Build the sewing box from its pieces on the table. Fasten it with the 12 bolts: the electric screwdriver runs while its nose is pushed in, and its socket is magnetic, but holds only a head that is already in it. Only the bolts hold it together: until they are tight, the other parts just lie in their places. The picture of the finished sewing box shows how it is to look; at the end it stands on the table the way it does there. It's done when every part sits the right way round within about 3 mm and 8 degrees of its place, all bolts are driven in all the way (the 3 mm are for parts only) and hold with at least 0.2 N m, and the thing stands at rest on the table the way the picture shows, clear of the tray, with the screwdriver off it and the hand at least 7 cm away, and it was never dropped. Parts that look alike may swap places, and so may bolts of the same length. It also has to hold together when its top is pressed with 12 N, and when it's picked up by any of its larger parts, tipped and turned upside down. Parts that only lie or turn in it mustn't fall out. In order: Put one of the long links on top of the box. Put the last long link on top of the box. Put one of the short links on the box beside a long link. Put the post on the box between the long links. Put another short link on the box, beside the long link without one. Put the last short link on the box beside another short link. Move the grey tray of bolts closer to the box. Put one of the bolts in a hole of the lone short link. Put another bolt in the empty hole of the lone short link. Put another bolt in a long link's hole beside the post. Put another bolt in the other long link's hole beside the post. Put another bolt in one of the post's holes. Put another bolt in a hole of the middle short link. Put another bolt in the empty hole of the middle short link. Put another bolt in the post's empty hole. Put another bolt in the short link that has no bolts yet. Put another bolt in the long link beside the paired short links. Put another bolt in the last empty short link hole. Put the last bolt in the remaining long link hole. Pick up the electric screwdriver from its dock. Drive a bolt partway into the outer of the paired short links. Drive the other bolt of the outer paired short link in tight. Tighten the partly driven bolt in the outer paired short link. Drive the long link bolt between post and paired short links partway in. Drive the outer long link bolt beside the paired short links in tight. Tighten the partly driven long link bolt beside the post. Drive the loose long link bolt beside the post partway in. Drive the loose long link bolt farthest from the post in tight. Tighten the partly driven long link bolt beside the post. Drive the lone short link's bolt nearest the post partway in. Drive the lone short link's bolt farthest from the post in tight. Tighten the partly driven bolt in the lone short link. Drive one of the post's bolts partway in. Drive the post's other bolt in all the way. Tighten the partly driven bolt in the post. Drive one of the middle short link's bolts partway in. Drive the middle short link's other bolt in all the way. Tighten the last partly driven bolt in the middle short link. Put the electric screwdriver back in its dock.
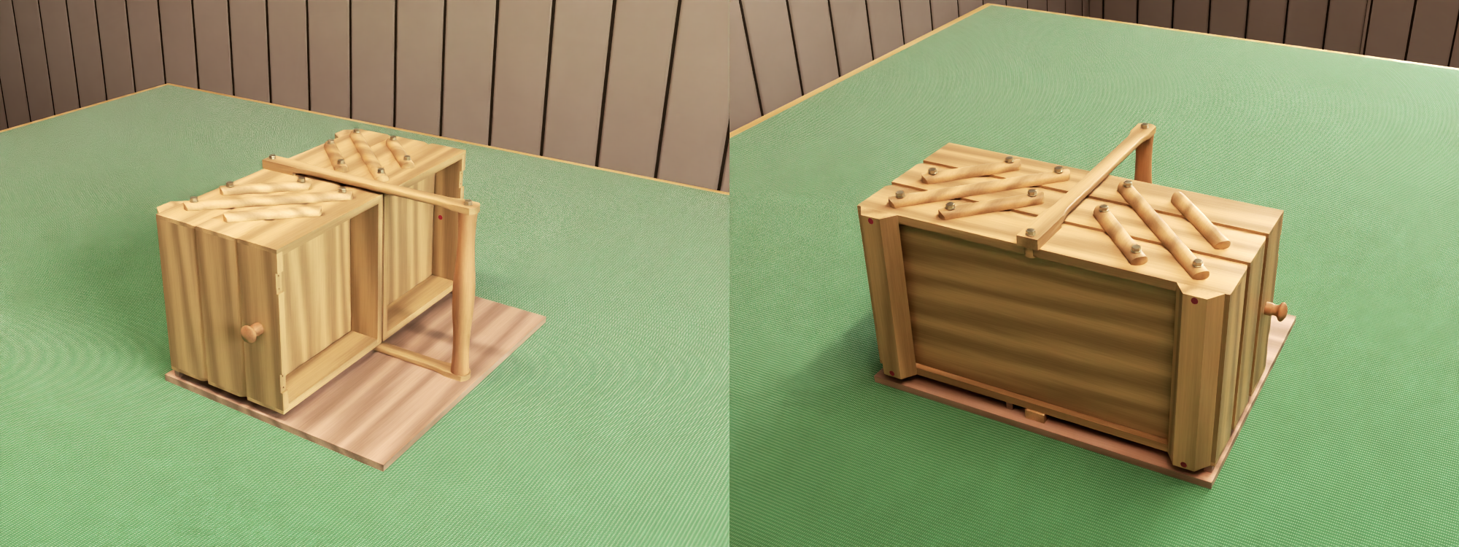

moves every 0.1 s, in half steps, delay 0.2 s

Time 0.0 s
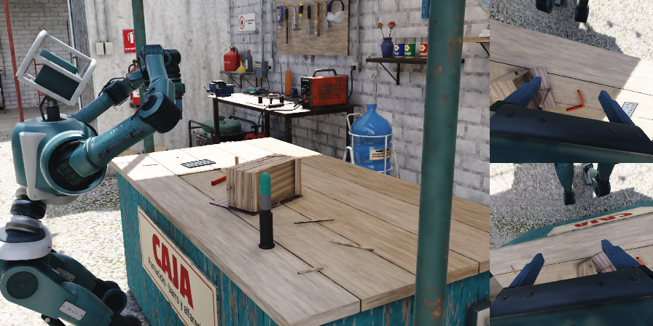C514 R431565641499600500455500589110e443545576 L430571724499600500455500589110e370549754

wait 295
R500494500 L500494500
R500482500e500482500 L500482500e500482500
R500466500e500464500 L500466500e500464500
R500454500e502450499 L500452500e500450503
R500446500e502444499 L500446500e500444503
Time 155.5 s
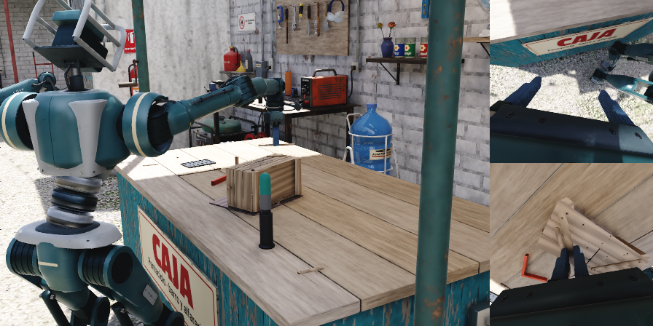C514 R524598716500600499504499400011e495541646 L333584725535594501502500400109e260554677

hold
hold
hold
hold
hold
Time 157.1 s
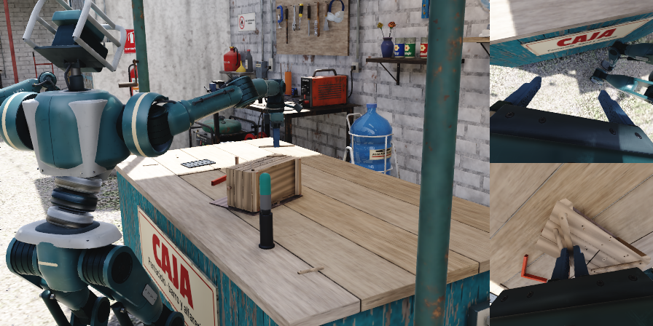C514 R523601716500600499504499400011e495542646 L333584725535594501502500400109e260554677

R500504500
R500500500
hold
hold
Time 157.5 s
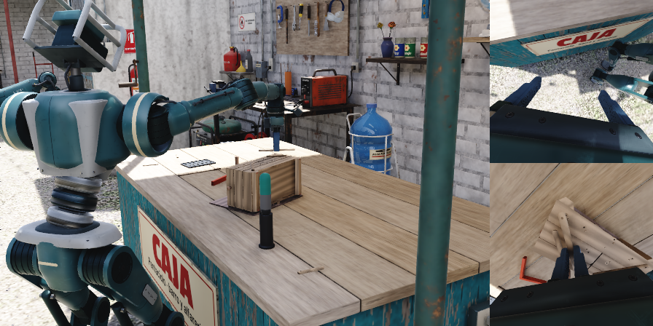C514 R523603717500600499504499400011e496543646 L333584725535594501502500400109e260554677

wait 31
R500504500
R499514498
R499524496
R502526496
R502524496
R502518499
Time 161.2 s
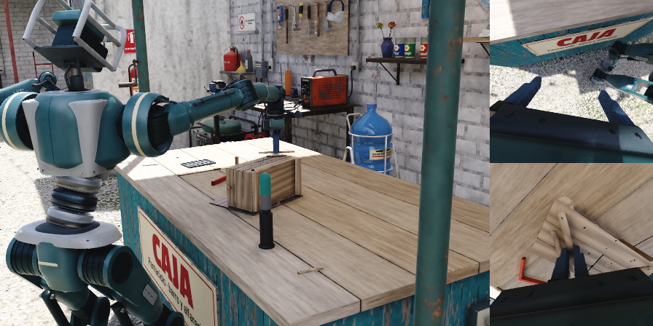C514 R523607716500600499504499400011e496544646 L333584725535594501502500400109e260554677

R500512500
R500506500
R500506500
R500506500
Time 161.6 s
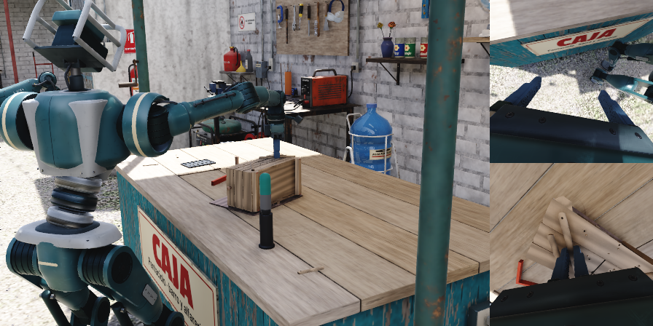C514 R523610716500600499504499400011e497546646 L333584725535594501502500400109e260554677

R500508500
hold
hold
hold
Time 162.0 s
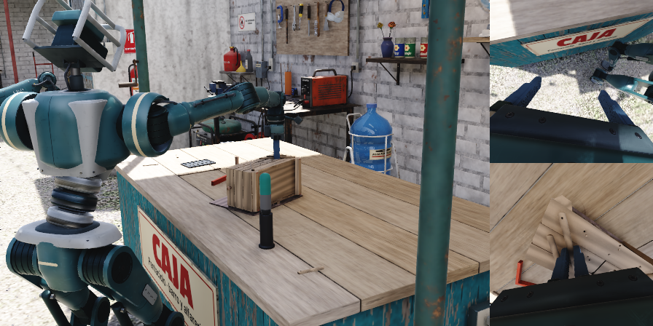C514 R523611716500600499504499400011e497546646 L333584725535594501502500400109e260554677

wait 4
R500504500
R500502500
R500500500500500500514
R500500500500500500508
hold
hold
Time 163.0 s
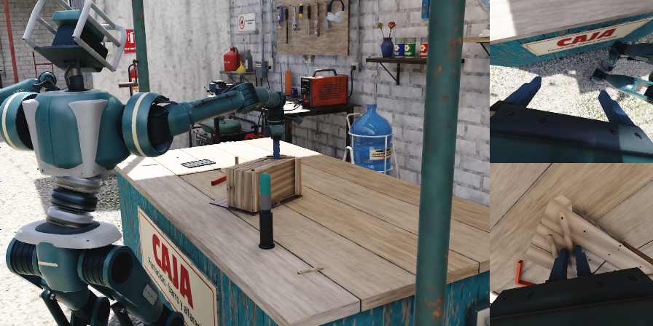C514 R523611716501600499504499400022e497546645 L333584725535594501502500400109e260554677

R500496500
R500490500
R500482500500500500509
R498472501
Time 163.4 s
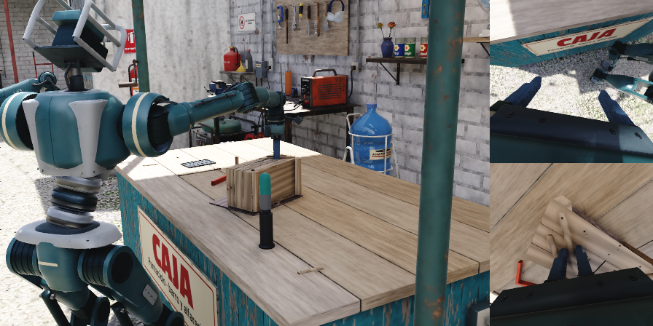C514 R523610716500600500504499400019e497545645 L333584725535594501502500400109e260554677

R498468501500500500516
R500466500
R502470499500500500509
R501476502
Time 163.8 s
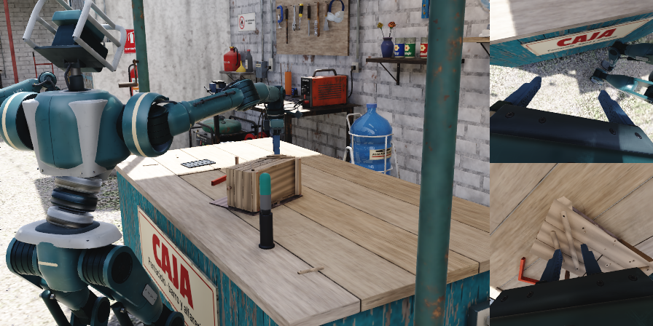C514 R523604716501600500504500400038e496543645 L333584725535594501502500400109e260554677

R500484503
R498492501
hold
hold
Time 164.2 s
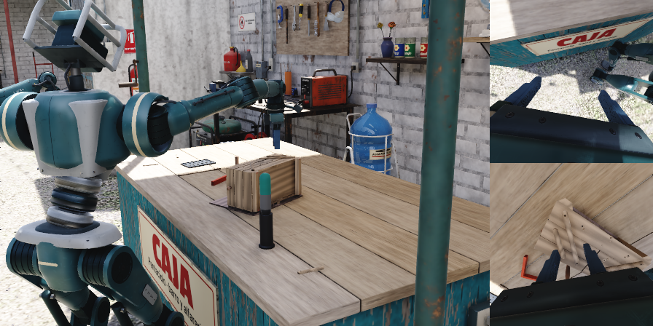C514 R523600716500600500504500400045e496541645 L333584725535594501502500400109e260554677

hold
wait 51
R500502494
R501504483
R504506465500498500505
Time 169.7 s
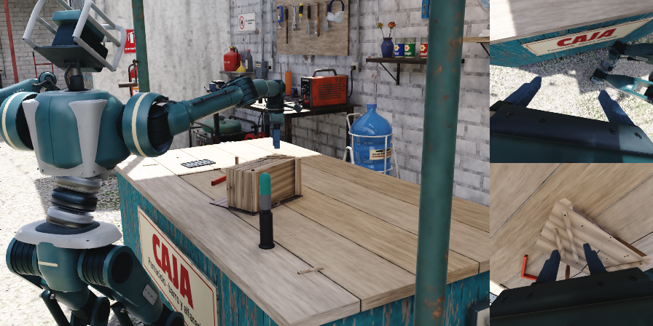C514 R523600716500600500504500400045e496541645 L333584725535594501502500400109e260554677

R504510441498496501500
R507512417500494500504e549498407
R508510400500494500500
R507508393500492500500
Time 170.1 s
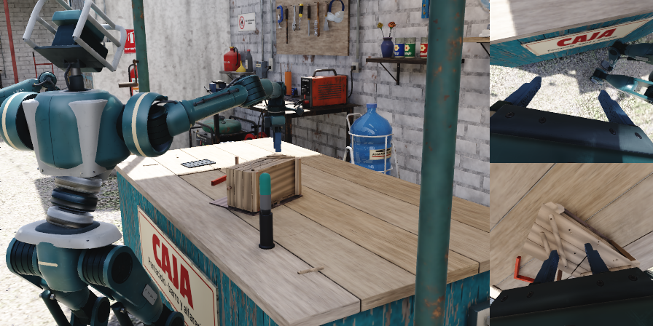C514 R524602704501600499507499400050e504540631 L333584725535594501502500400109e260555677

R506504391498492501500e536522383
R508500390498492501504
R510498390498494501500
R509500389498494501500
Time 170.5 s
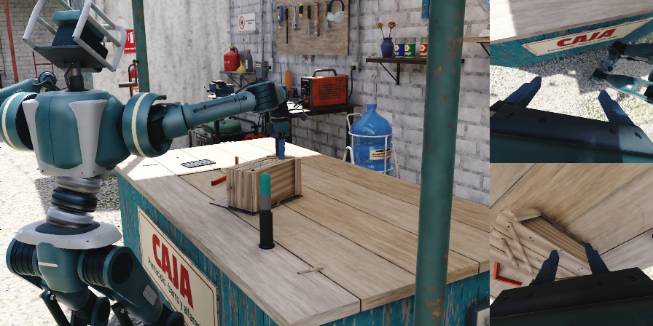C514 R526603682501600500512499401054e511544607 L333584725535594501502500400109e260554677

R508500390498492501500
R509500391500492500504
R509502391500494500500
R509502391498494501500e476566412
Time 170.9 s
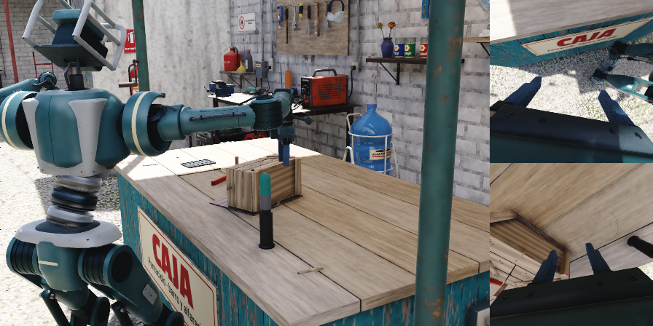C514 R527603659501600500517500402058e511553584 L333584725535594501502500400109e260554677

R508502390498492501500
R509500391497492500505e463566424
R507498393497492500500e458548428
R507502393498492501500e454526429
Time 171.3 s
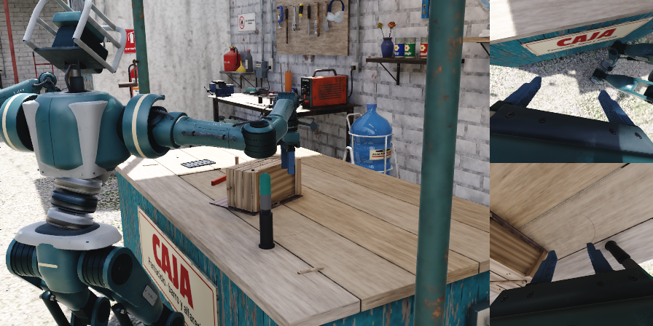C514 R528603636501600500522500403063e504567566 L333584725535594501502500400109e260555677

R509500389498494501500e449506423
R509498389498494501504e446490425
R509498391498492501500e443476428
R507498393498492501500e440462431
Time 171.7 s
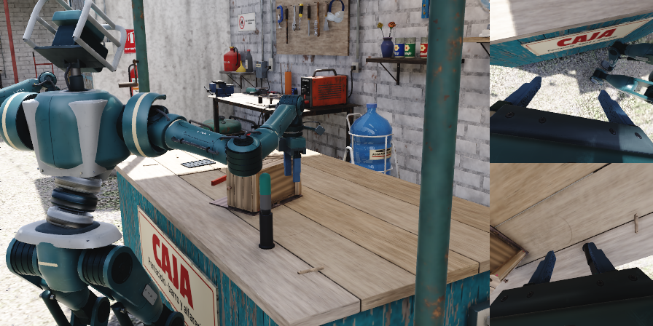C514 R530603613500600500527500404067e494570550 L333584725535594501502500400109e260554677

R506498391499494498500e438454435
R506500394499494498504e437456443
R507506393500492500500
R510522396500492500500
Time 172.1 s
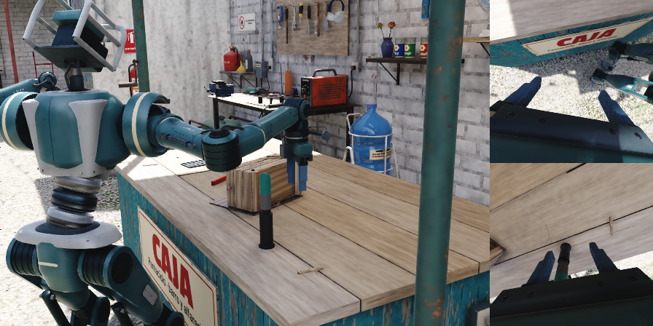C514 R531603590500600500532500405071e480562537 L333585725535594501502500400109e260555677

R507544401498494501500
R504564414500496500503e458518479
R505584429500496500500
R504596444e476530491
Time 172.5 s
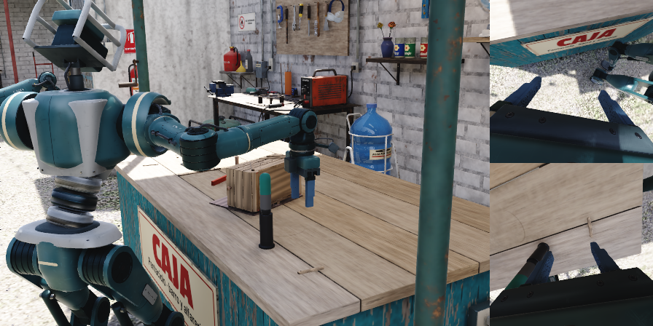C514 R532611570500600500537500407074e470562530 L333584725535594501502500400109e260554677

R502592456499498498500
R499576469499498498500
R500550479e494518500
R501528486
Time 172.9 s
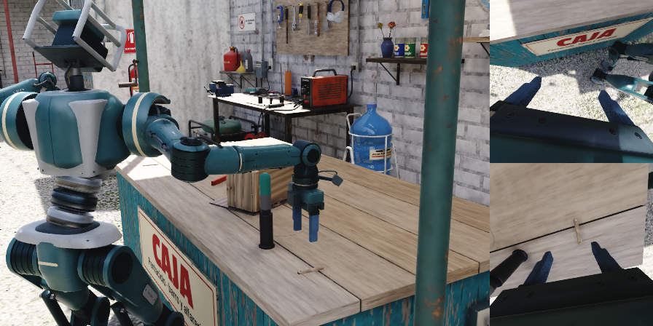C514 R533629560500600500538500408074e466567529 L333584725535594501502500400109e260554677

R500510494
R500502500
hold
hold
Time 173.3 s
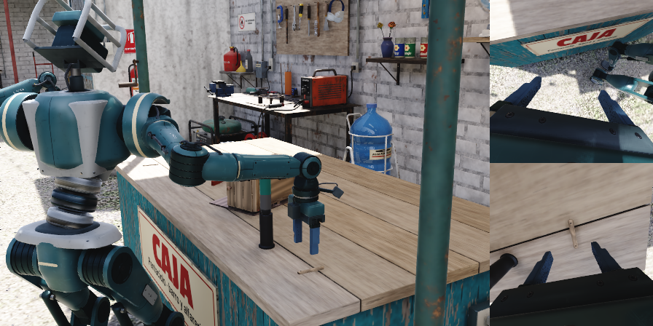C514 R533633558500600500539500408074e465569529 L333584725535594501502500400109e260555677

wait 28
R500500500500500500492
R503506500
R504514499500500500480
R507520499
R507524499500502500484
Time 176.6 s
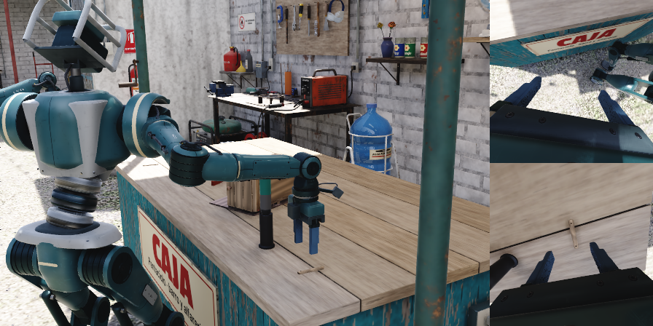C514 R533634559500600500539500408062e466569529 L333584725535594501502500400109e260555677

R509526498
R507528496500502500487
R507528496
R506530498500502500496e507518508
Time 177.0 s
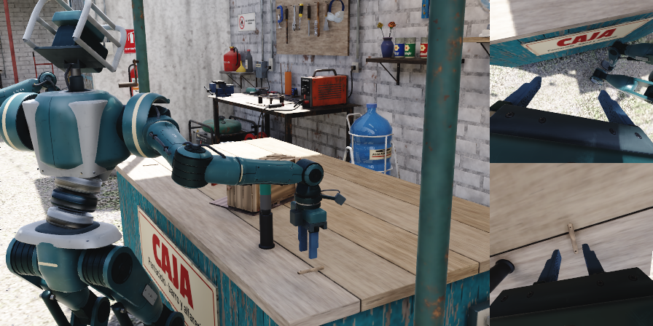C514 R534639558500600500538500407037e468571530 L333584725535594501502500400109e260555677

R504532499
R503532500e508502506
R502528499
R502522499e510490502
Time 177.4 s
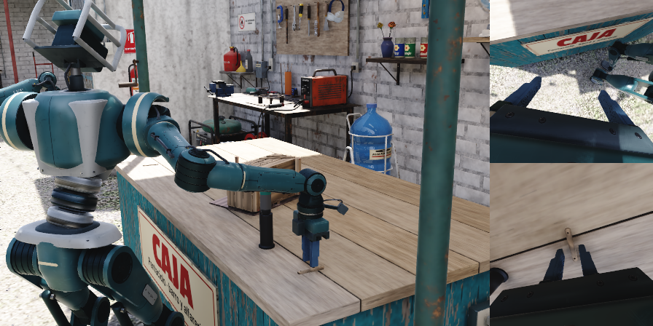C514 R536646558500600500537500407029e469573532 L333584725535594501502500400109e260554677

R500514500
hold
R500504500500500500471
hold
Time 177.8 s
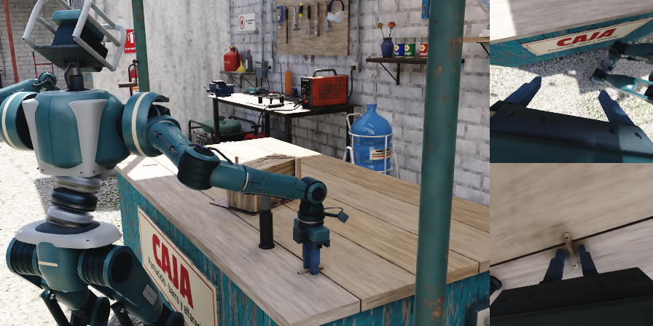C514 R536649558500600500537499407029e470572532 L333584725535594501502500400109e260554677

hold
hold
hold
hold
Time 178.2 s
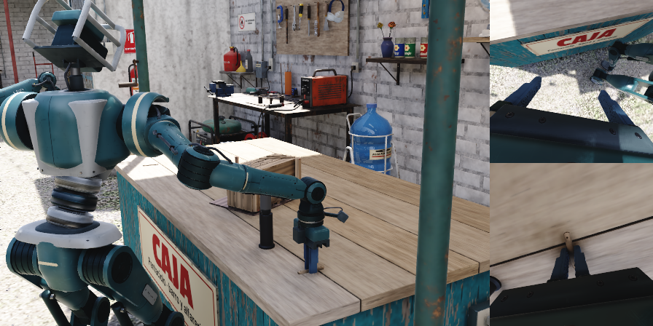C514 R536649558500600499537499407011e470572532 L333584725535594501502500400109e260554677

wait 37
R500500500
R498488501
R500472506
R498448513
R495432528500502500500
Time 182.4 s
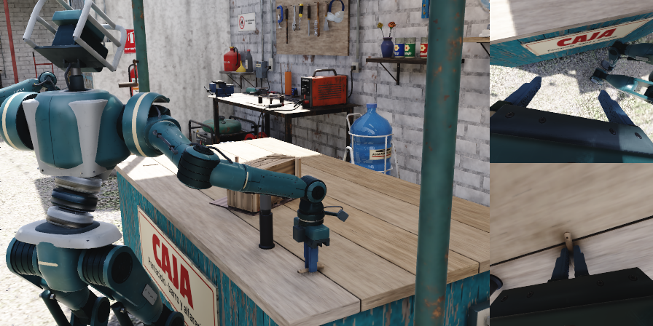C514 R536647558500600500537499407011e470570532 L333584725535594501502500400109e260554677

R494426548500504500500e504478499
R495426568501504502500
R495428579501504502500
R492434579500506500500e527484513
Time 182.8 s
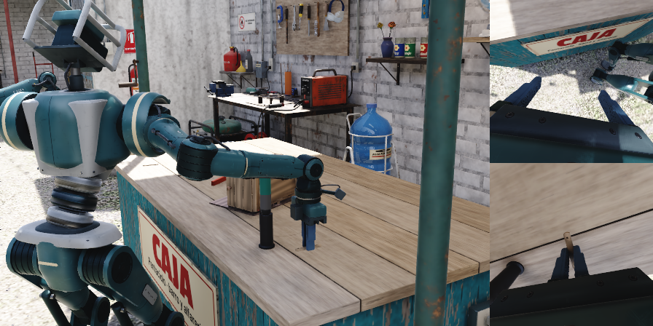C514 R535632567501600500535500406011e471565531 L333584725535594501502500400109e260554677

R490434580500506500500
R489432581
R492430582501504502500e541490528
R494434582501506502500 Le499494498
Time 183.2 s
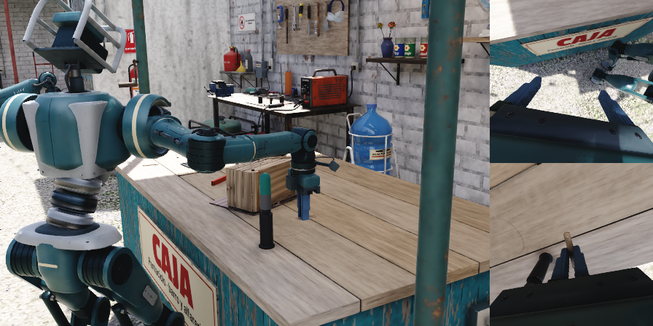C514 R533617584501600500531499405011e477561535 L333584725535594501502500400109e261555677

R496438586500506500500
R492448592498506501500
R489460597500506500500
R490476601500506500500
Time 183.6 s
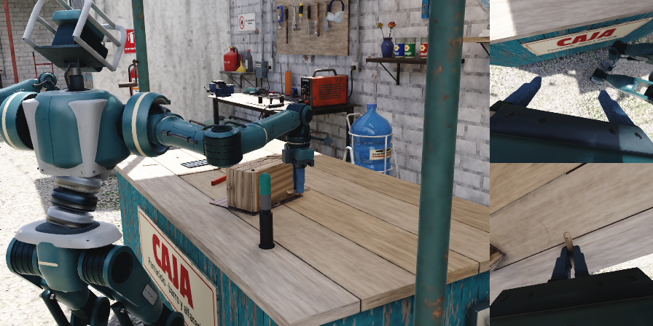C514 R532604602500600499527499404011e488560543 L333584725535594501502500400109e260554677

R490486604500506500500
R491492609500506500500
R491498609502508499500
R491500606503508500500
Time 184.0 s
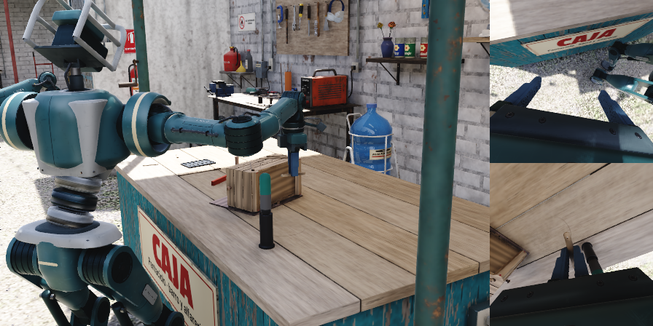C514 R530600624500600499523499403011e500557557 L333584725535594501502500400109e260554677

R492502603501506502500
R492504603500506500500
R494502606502506499500
R497498606502506499500
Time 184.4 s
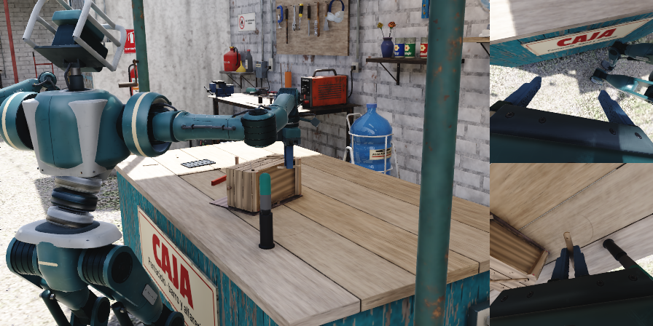C514 R528601646500600499518499402011e508556574 L333584725535594501502500400109e260554677

R496496605500506500500
R494496606500508500500e512492601
R493494607502508499500 Le500500500
R491494606502506499500e496488602
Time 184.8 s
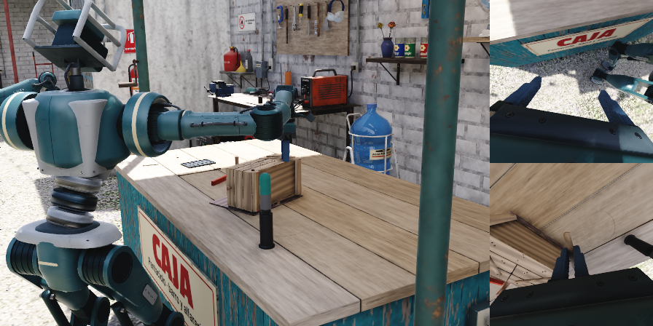C514 R528600669499600499513499401011e513556595 L333584725535594501502500400109e260554677

R490496604502506499500 Le501506502
R490494604502506499500e482488604
R489496603500506500500
R491494596502506499500
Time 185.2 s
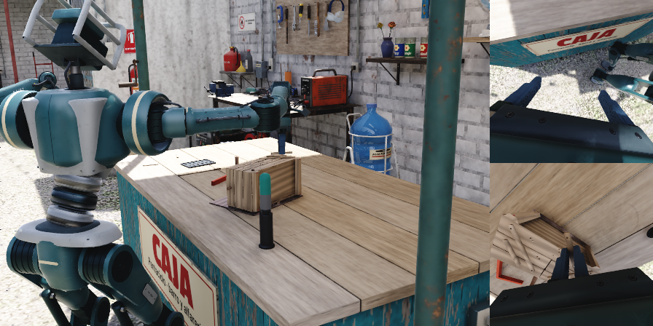C514 R526600691499600499508499400011e511555617 L333585725535594501502500400109e260554677

R492508573502506499500
R497520548
R500528524
R501526510
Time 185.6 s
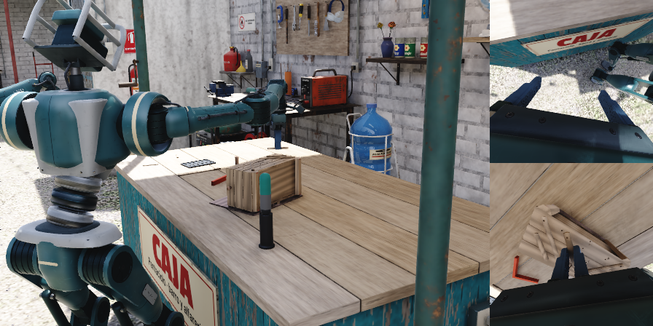C514 R524600707500600499504499400011e505554634 L333584725535594501502500400109e260554677

hold
hold
hold
hold
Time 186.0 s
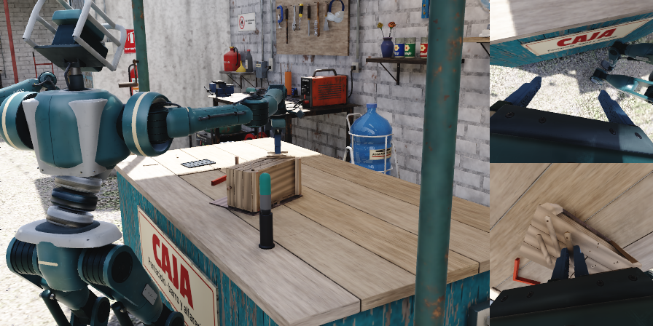C514 R524604708500600499504499400011e504555635 L333584725535594501502500400109e260554677

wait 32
R501504502
R501514502
R501524502
R502528499
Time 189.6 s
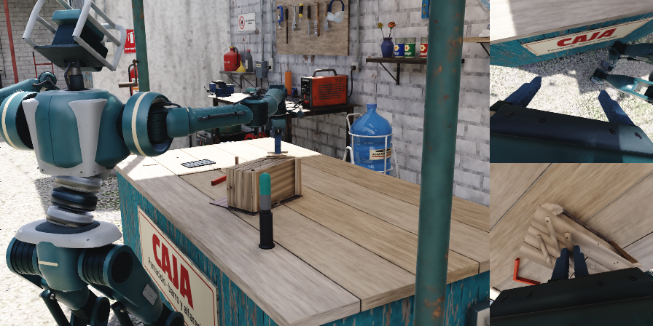C514 R524605708500600499504499400011e504555635 L333584725535594501502500400109e260554677

R502526499
R500518500
R498510501
R498508501
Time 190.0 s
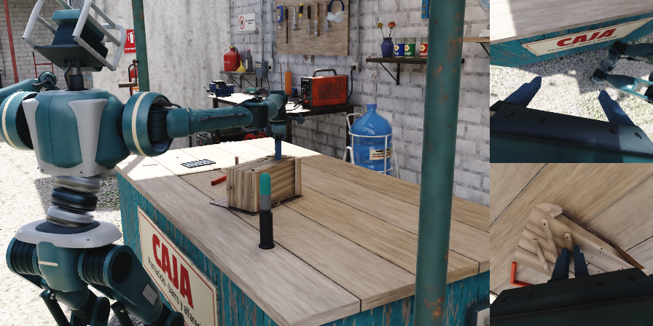C514 R524610708500600499504499400011e504558635 L333584725535594501502500400109e260554677

R501508502
R501506502
R501506502
hold
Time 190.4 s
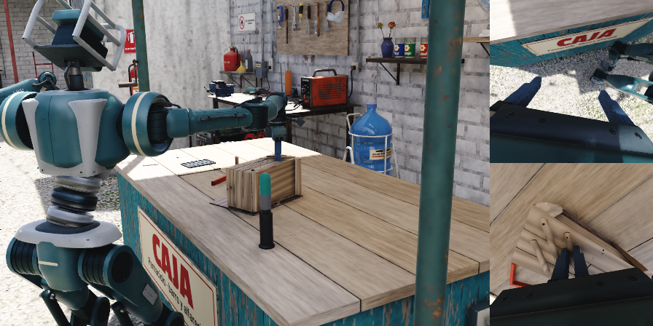C514 R524611708500600499504499400011e504558635 L333584725535594501502500400109e260554677

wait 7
R501504502
R501502502500500500515
R501502502500500500508
hold
hold
R500500500
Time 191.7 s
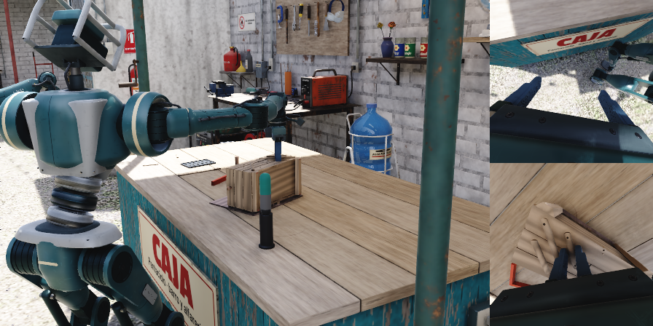C514 R524611709500600499505499400019e504558635 L333584725535594501502500400109e260554677

R500492500
R500482500500500500509
R497472500
R496466501500502500518
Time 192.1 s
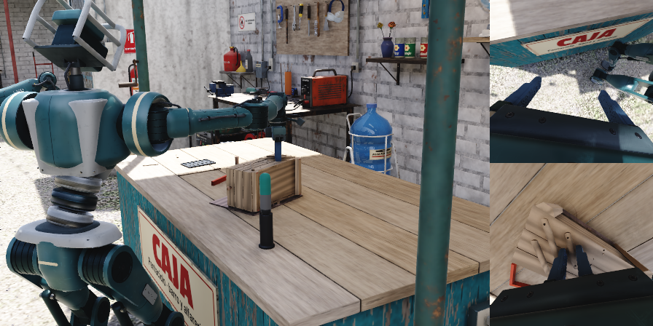C514 R524610709500600499504499400019e504557635 L333584725535594501502500400109e260554677

R493466501
R492470499500500500509
R493476501
R496480501
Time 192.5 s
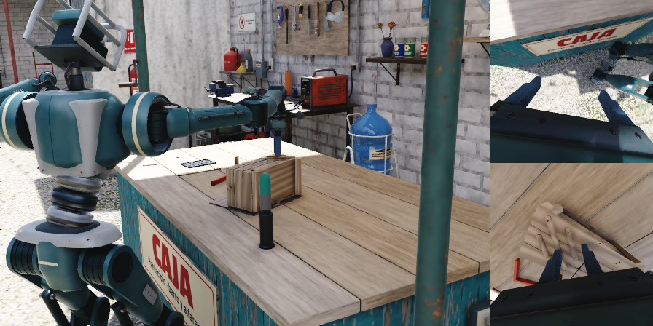C514 R523603709500600499504499400042e504555635 L333584725535594501502500400109e260554677

hold
hold
hold
hold
